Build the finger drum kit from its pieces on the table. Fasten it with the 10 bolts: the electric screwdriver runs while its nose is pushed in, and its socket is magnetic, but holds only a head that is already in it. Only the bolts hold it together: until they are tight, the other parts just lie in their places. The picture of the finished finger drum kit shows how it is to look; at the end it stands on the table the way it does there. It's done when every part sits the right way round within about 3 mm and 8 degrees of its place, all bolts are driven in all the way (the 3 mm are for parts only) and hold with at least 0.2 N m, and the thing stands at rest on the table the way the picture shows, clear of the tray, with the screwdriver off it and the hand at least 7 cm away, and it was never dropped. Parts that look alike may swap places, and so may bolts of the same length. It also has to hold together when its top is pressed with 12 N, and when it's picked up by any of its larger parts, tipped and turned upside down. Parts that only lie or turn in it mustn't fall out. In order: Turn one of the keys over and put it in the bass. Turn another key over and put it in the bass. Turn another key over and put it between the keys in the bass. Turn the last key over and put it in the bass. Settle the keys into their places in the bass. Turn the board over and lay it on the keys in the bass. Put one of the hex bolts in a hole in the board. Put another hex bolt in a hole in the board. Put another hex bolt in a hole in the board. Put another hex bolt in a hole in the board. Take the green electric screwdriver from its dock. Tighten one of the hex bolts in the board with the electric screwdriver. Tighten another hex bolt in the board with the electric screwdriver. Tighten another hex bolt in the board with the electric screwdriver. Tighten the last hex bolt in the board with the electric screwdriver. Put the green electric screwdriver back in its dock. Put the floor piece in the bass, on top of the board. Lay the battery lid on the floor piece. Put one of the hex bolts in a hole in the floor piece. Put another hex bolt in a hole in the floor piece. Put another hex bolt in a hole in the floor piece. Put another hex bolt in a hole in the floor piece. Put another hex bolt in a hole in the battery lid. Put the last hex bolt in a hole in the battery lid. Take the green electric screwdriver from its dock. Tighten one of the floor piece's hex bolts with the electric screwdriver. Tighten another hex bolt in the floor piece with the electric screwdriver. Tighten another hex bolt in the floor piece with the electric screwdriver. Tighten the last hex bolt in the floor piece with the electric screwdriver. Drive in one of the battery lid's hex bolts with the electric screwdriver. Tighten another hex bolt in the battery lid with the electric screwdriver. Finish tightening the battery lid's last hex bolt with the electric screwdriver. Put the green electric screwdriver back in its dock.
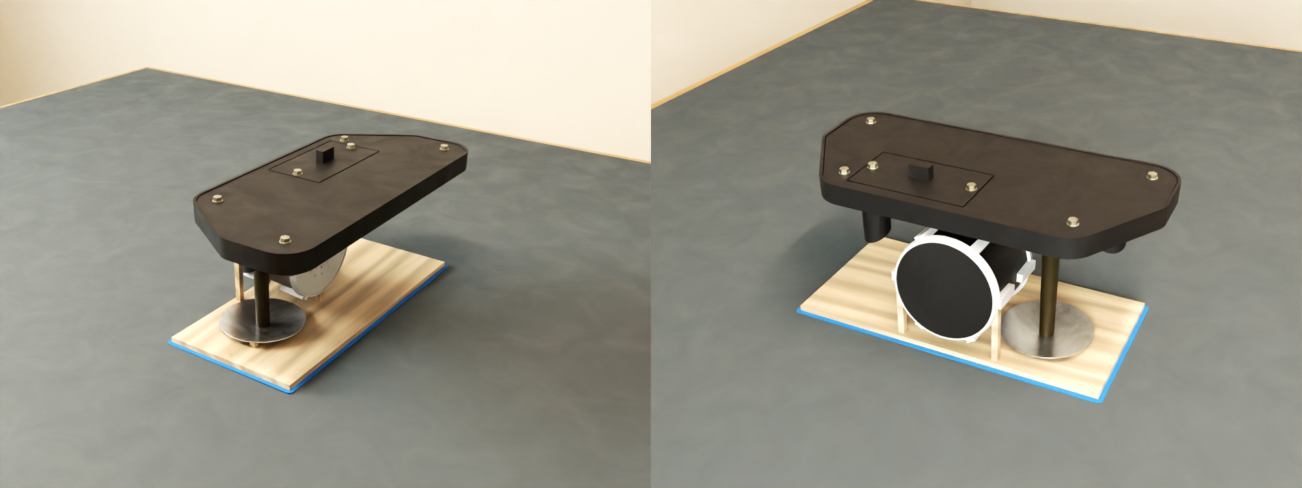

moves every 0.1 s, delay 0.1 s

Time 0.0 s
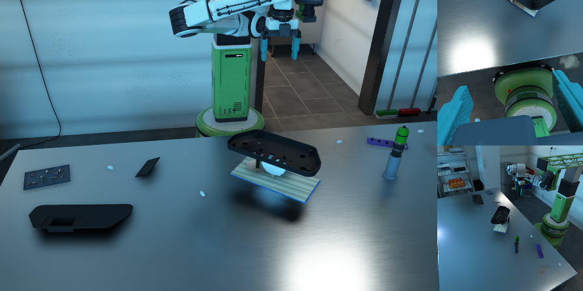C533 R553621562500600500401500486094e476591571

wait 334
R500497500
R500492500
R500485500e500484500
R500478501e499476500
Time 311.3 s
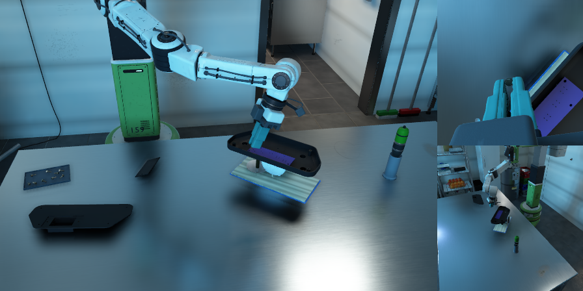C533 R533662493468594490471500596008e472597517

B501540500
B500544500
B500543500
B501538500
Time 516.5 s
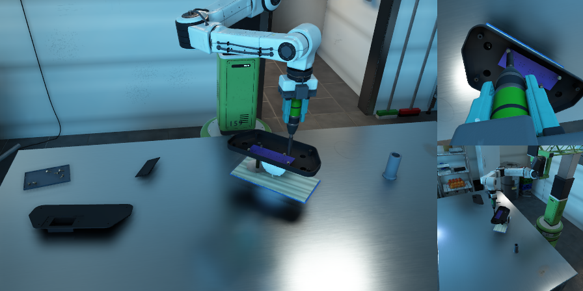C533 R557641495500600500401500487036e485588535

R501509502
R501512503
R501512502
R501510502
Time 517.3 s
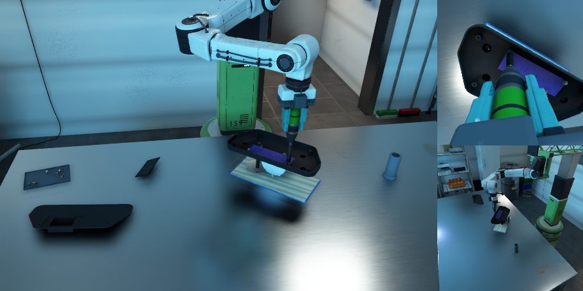C533 R557649496501600500401501487036e485593536

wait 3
R500499500
R500501500
hold
R500501501
R500501501
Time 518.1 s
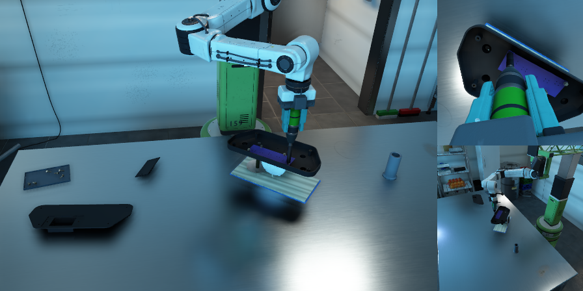C533 R557649496501600500401501487036e485593536

R500501501
R500503501500500500500
R500504501
R500504501
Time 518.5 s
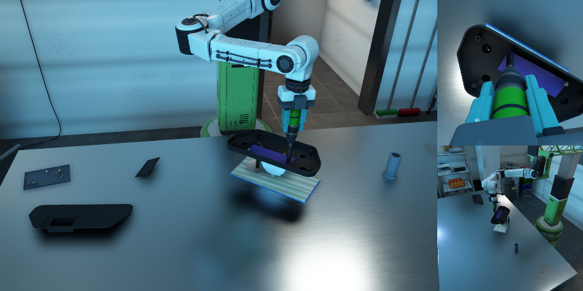C533 R557650496501600500401501487036e484593536

R500504500
R500504500
hold
R500504500
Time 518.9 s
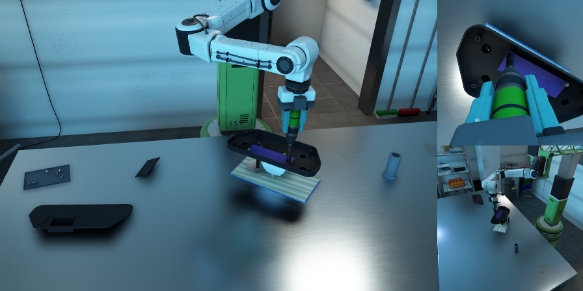C533 R557650496501600500401501487036e485593536

hold
hold
R500504500
hold
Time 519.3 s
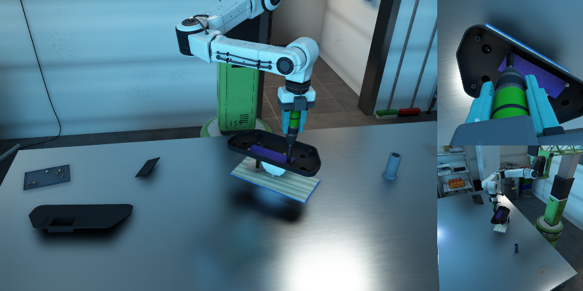C533 R557651496501600500401501487036e485594536

hold
hold
hold
hold
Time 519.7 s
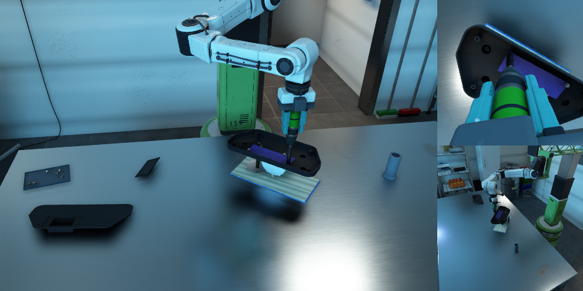C533 R557651496501600500401501487036e485594536

hold
hold
hold
hold
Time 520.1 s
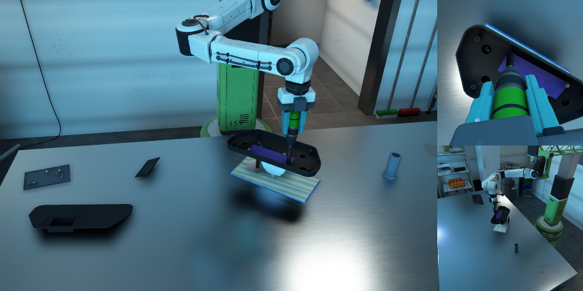C533 R557651496501600500401501487036e485594536

hold
hold
hold
hold
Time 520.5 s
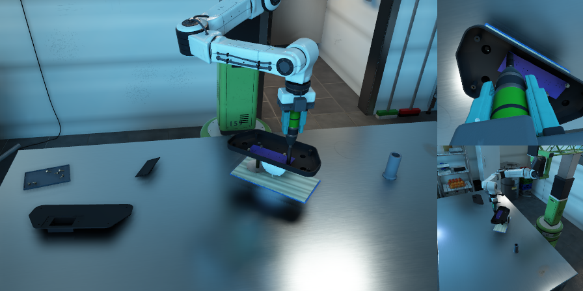C533 R557651496501600500401501487036e485594536

hold
R500500500
R500495500
R499488501
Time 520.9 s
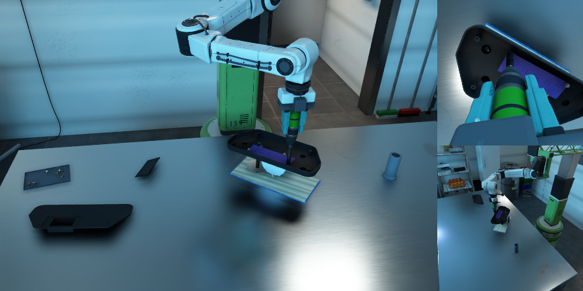C533 R557651496501600500401501487036e485593536

R493481505
R484478510e485493511
R472481517
R463484523
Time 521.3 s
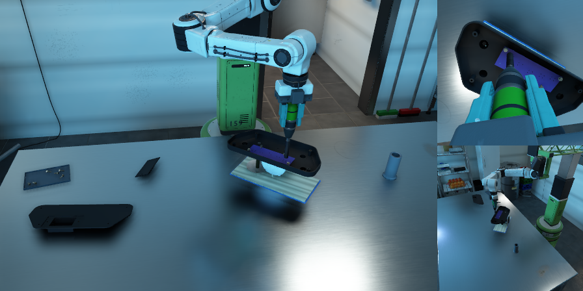C533 R553644499501600500401501487036e478591541

R458488526
R459494525
R465498522
R472501518
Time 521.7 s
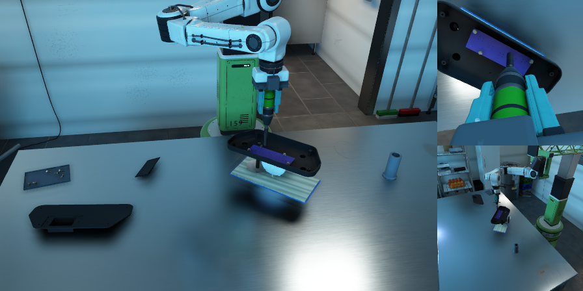C533 R536640509501600499401501487036e465589556

R481504512
R488505507
R495503503
hold
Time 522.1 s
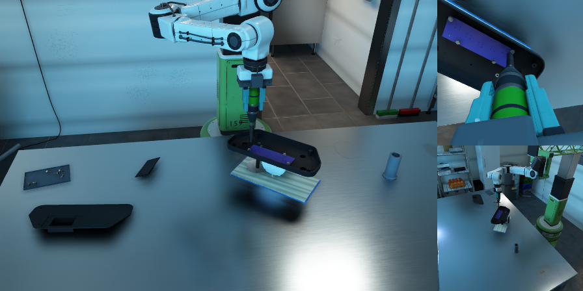C533 R528642514501600500401501487036e461590562

hold
hold
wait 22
R500501501
R500505502
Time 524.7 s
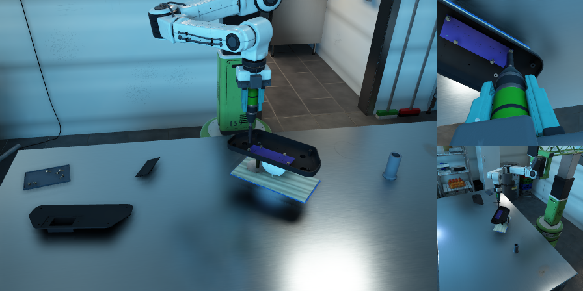C533 R528643514501600500401501487036e461590562

R499509502
R498510501
R499509501499500500500
R500508501
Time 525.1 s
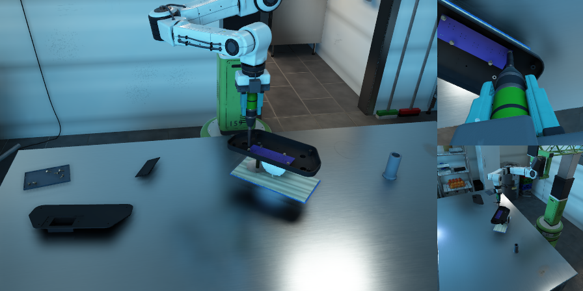C533 R528647514501600499401501487036e461592563

R500505500
R499502500
hold
hold
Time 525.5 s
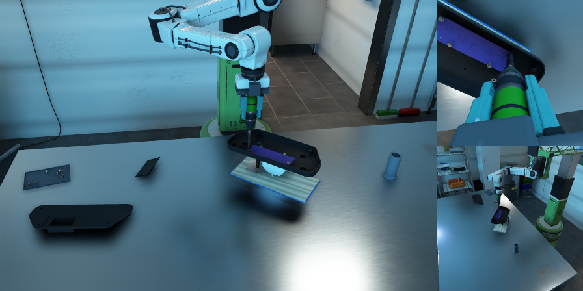C533 R528649514501600499401501487036e461593564

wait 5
R501499500
Re501504499
hold
R500498501
hold
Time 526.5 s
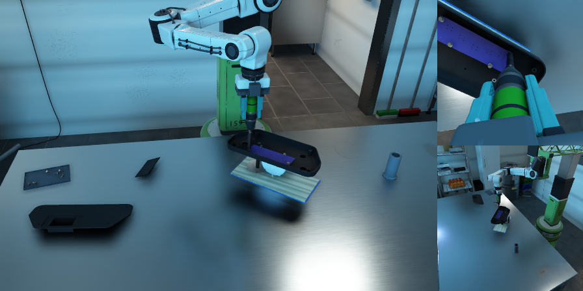C533 R528649514501600499401501487036e461594564

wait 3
R500499500
R500500500
R500501500
R500501500
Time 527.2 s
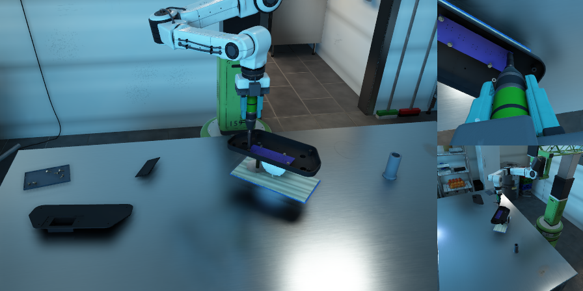C533 R528649514501600499401501487036e461595564

R500501500
hold
hold
hold
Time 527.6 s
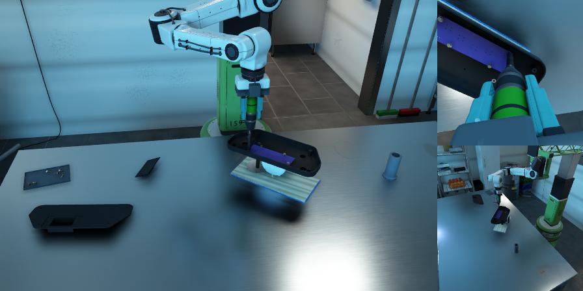C533 R528650514501600499401500487036e461595564

hold
hold
hold
R500500501
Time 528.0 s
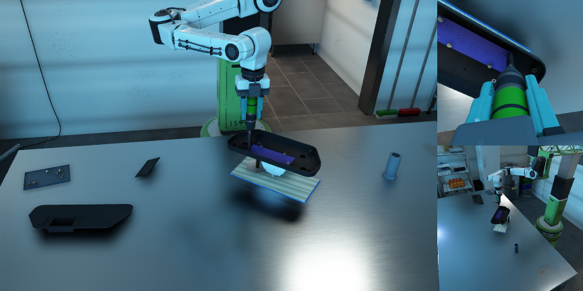C533 R528650514501600499401500487036e461595564

hold
R500500502
hold
R501500502
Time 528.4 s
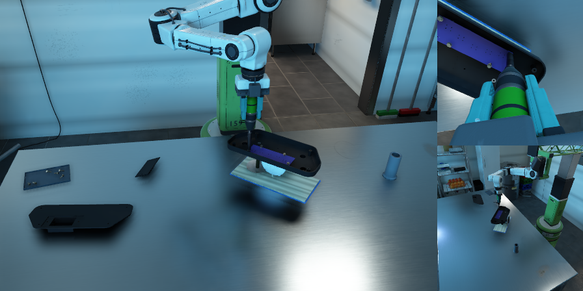C533 R528650515501600498401500487036e461595564

R501500502501500500500
hold
hold
hold
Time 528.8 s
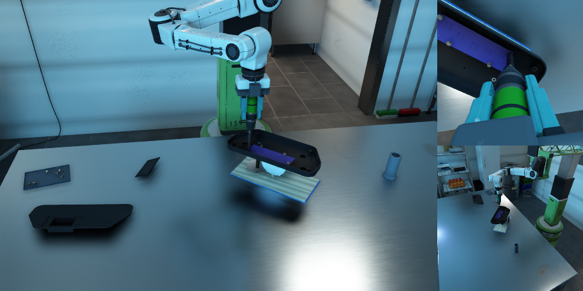C533 R528650515501600499401500487036e461595564

hold
hold
hold
hold
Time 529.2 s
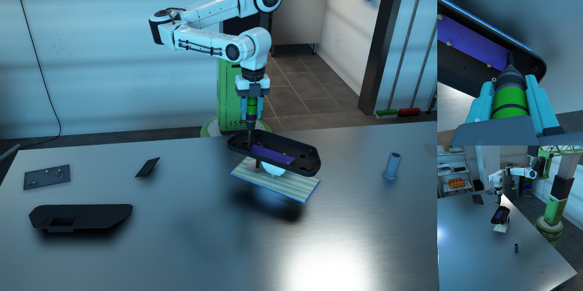C533 R528650515501600499401500487036e461595564

R500500500
R500501500
R500502500
R500503500
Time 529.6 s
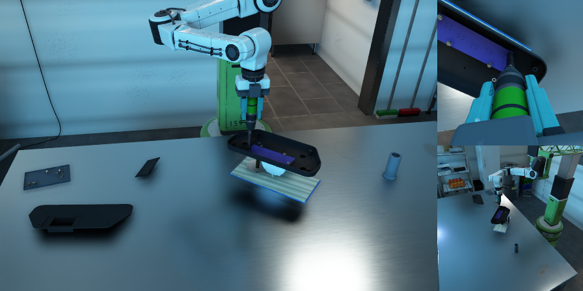C533 R528650515501600499401501487036e461595564

hold
R500503500
hold
R500503500
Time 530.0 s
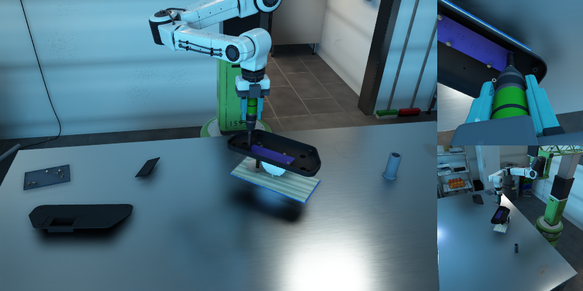C533 R528651515501600499401501487036e461595564

hold
R500503500
R500503500
hold
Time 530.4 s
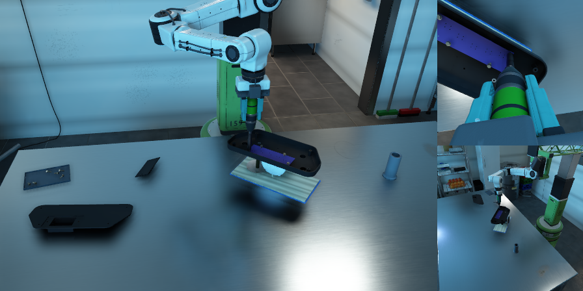C533 R528651515501600499401501487036e461595564

R500503500
R500504500
hold
hold
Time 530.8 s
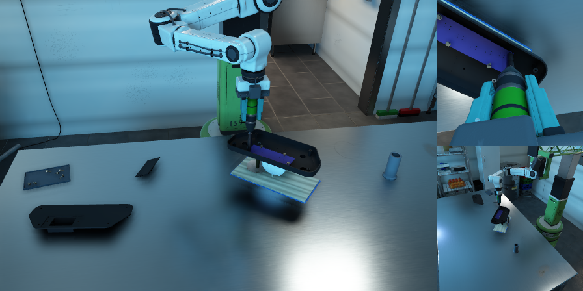C533 R528651515501600499401500487036e461596564

R500503500
hold
R500504500
hold
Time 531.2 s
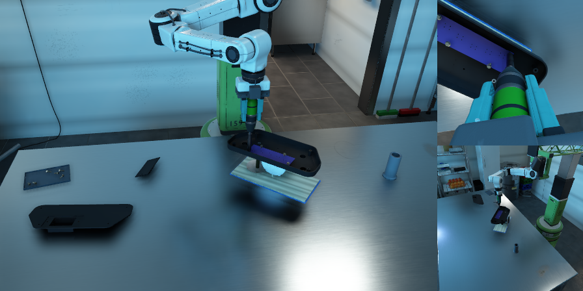C533 R528651515501600499401500487036e461596564

R500504500
R500504500
hold
R500504500
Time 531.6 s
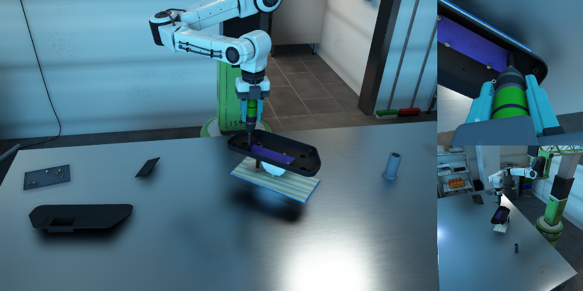C533 R528652515501600499401501487036e461596564

hold
R500504500
hold
hold
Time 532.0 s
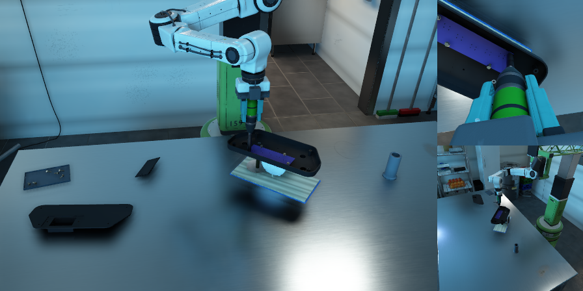C533 R528652515501600499401501487036e461596564

hold
hold
hold
hold
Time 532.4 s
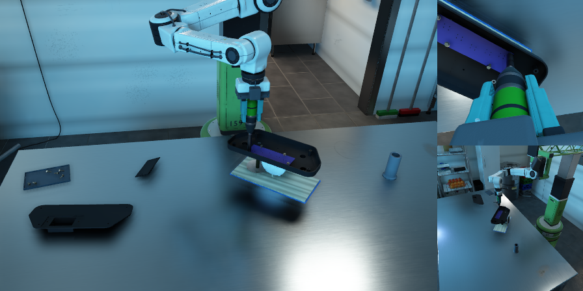C533 R528652515501600499401500486036e461596564

hold
hold
hold
hold
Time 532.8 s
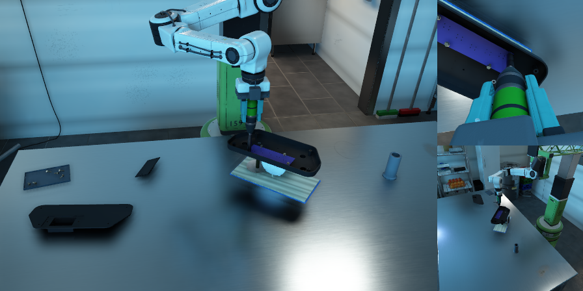C533 R528652515501600499401501487036e461596564

hold
hold
hold
hold
